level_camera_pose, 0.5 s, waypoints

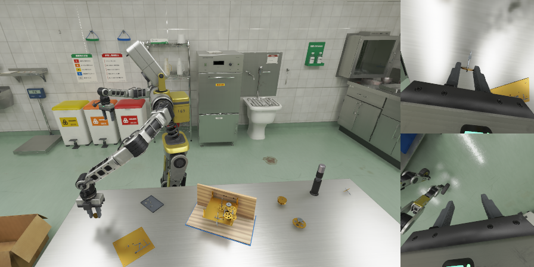R -700 612 1501, 1 100 0, -91 1 42, 63. L -524 824 761, 1 100 0, 100 -1 1, 30. Base. Camera 1650, 0 44 90, 100 0 0
R325653625501600500409501542063 L369706440501600500600499501030 B500500500

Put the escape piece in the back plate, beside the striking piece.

L369704441500600501600500501000
